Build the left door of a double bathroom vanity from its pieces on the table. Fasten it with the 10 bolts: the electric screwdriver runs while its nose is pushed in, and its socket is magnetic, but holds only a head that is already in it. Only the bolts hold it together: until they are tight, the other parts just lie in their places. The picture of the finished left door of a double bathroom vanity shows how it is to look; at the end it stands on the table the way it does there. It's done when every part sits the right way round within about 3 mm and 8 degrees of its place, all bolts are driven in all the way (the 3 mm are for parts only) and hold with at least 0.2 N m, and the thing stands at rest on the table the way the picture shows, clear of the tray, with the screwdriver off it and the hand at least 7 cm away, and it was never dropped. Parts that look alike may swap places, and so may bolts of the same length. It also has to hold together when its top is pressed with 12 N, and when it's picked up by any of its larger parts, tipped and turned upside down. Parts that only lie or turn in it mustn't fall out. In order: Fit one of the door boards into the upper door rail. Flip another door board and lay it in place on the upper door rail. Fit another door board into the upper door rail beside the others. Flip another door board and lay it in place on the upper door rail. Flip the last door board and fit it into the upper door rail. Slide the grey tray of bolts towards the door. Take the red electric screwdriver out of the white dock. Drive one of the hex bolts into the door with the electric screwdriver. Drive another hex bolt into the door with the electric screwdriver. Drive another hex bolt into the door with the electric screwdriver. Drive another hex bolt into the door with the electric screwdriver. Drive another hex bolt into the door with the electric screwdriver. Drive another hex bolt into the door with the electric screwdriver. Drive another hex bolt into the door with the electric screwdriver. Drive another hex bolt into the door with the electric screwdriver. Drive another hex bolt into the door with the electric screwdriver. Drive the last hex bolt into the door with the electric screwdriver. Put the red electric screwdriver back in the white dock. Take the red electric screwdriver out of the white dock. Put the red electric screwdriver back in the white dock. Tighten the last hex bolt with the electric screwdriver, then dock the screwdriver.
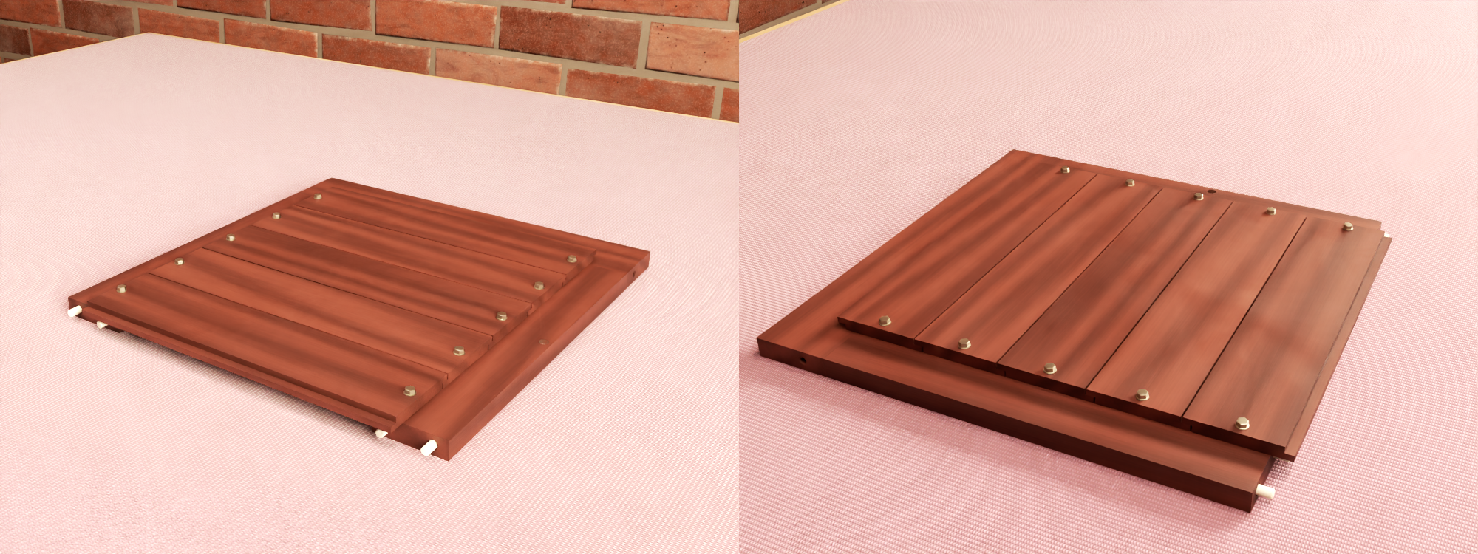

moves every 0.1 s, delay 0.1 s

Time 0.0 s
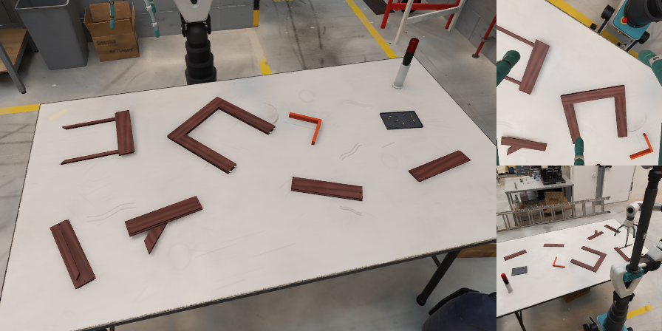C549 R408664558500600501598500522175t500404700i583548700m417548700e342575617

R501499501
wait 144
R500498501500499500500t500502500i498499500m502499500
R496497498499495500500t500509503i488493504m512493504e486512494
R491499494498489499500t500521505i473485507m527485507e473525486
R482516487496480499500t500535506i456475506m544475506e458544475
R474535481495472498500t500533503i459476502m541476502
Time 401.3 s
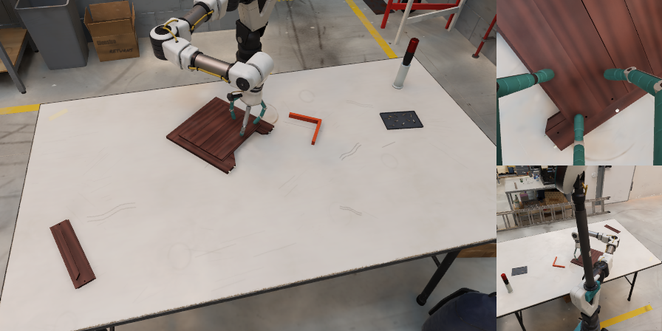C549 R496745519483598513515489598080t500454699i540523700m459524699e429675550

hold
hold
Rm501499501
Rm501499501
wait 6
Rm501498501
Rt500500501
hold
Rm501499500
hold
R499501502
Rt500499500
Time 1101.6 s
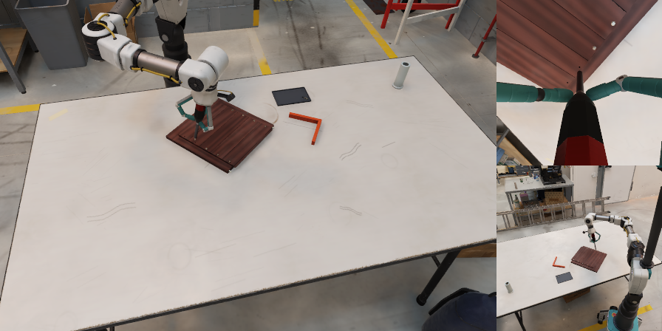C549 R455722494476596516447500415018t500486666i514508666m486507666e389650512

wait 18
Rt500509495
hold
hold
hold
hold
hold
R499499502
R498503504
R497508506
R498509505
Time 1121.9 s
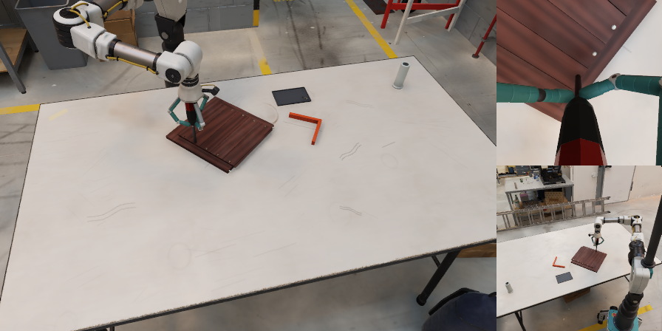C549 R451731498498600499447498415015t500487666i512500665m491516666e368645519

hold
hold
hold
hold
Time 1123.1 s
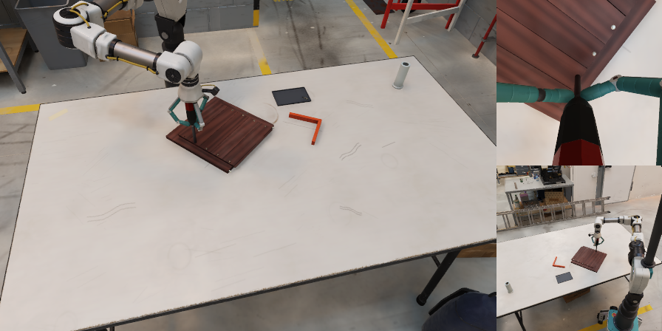C549 R451731498498600499447498415015t500487666i511502666m489514666e368645519

hold
Ri485507493
hold
hold
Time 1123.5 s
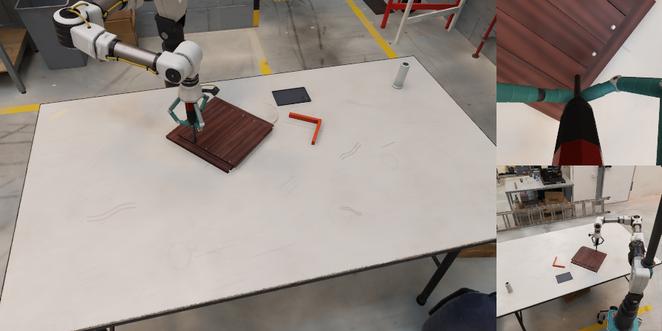C549 R451731498498600499447498415015t500487666i511503666m489514666e368645519

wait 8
Rt500510495
hold
hold
hold
hold
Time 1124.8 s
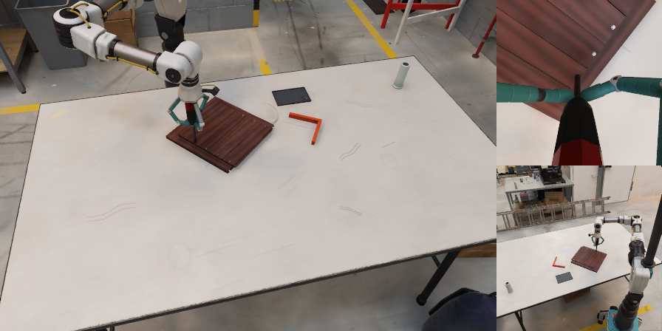C549 R451731498498600499447498415015t500487666i511503666m489514666e368645519

hold
hold
hold
hold
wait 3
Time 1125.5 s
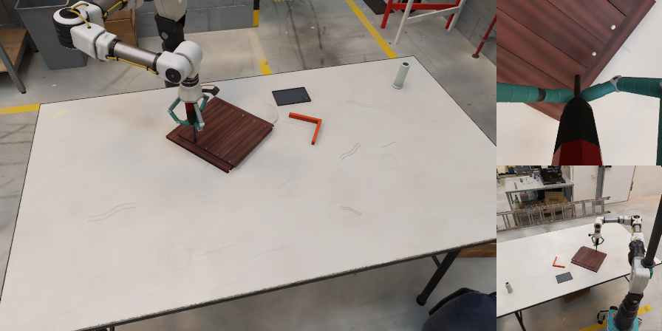C549 R451731498498600499447498415015t500487666i510503666m488514666e368645519

Rt500510494
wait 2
R496503504
R496499504
R496496504
hold
Ri487506494
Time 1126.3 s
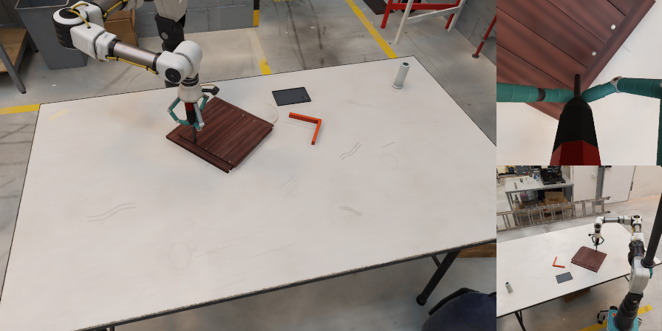C549 R451731498498600499447498415016t500486666i509504666m486512667e367645519

Ri491499495
Ri496494497
Rm511479488
Ri496494497
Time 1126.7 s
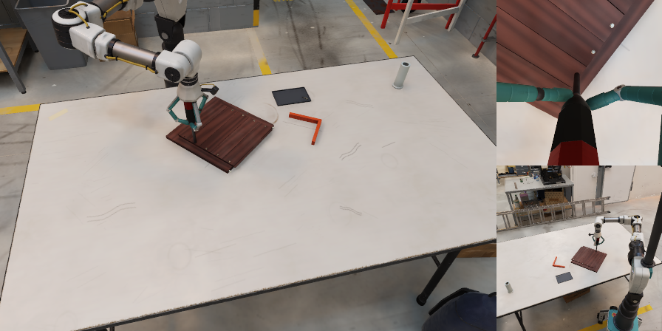C549 R451730498498600499447497415018t500485667i504512665m486511667e367645519

Ri496494497
R499501505t500508495i497496498m510490493
R499500505t500502499i499499500m502496499
R499499505t500499500i500501500m499500500
R499498504t500499500i501500499
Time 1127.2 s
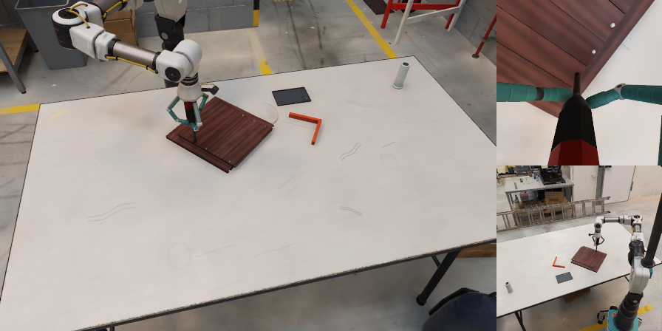C549 R451730498497600499447497415019t500484667i505513666m486512667e367645519

R499497503i500499499
Rt500499499i500499499m499499499
R500496502t500496499i502501499m496501499
R500496502t500489500i514503501m490503500
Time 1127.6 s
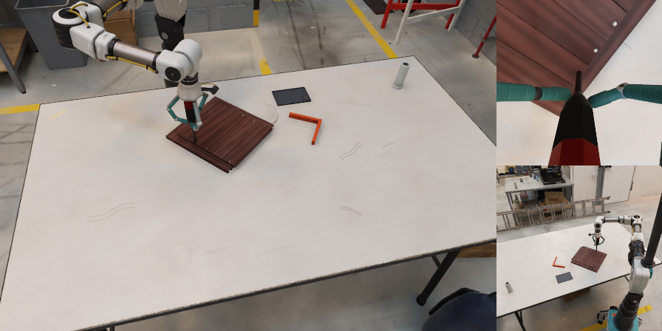C549 R450730499497600500447498415024t500481667i508514666m484513667e367645519

R500495502t500496501i511500501m495500500
R500495501t500495500i513500501m494502500
Rt500496500i507500501m496502501
R499495501t500490512i509503511m492504516
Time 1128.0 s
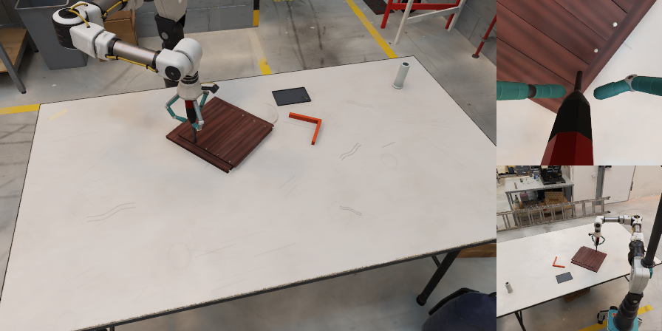C549 R451729499497600500447498415041t500474667i522515667m476514667e367645519

R499496501t500487527i511505526m489506530
Rt500490527i512506529
Rt500486517i508504517m487507514
Rt500484506i513507507m486508504
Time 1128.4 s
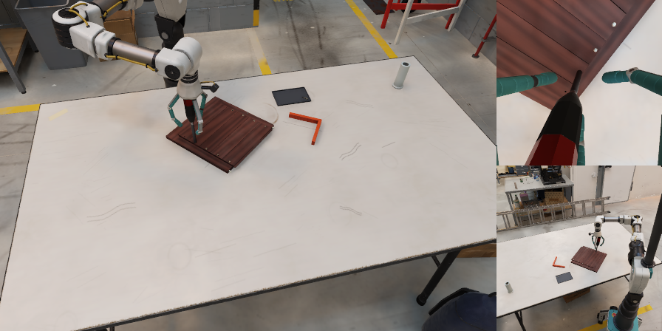C549 R450728499497600500447498415073t500458696i538522696m463522697e367645519

Rm490506502
Rm496502500
Rt500499500
hold
hold
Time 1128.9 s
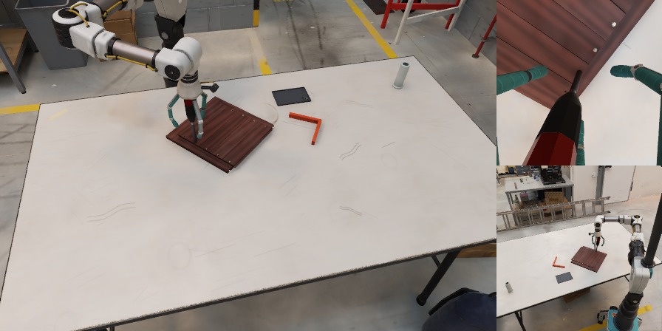C549 R450728499497600500447498415100t500444699i548528699m451528699e367645519

hold
hold
hold
hold
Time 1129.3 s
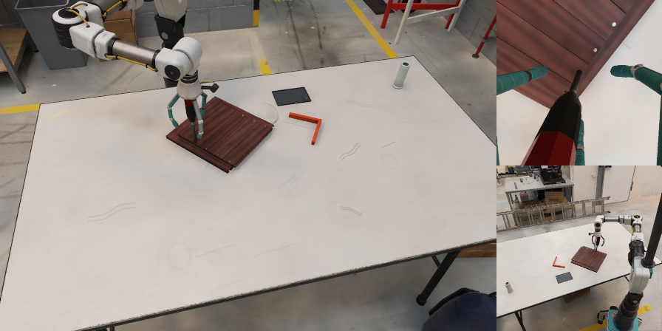C549 R450728499497600500447498415100t500444699i549528699m451528699e367645519

hold
hold
hold
hold
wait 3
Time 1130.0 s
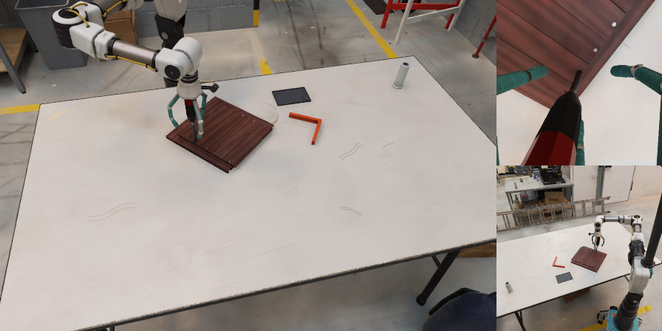C549 R450728499497600500447498415100t500444699i549528699m451528699e367645519

hold
hold
hold
hold
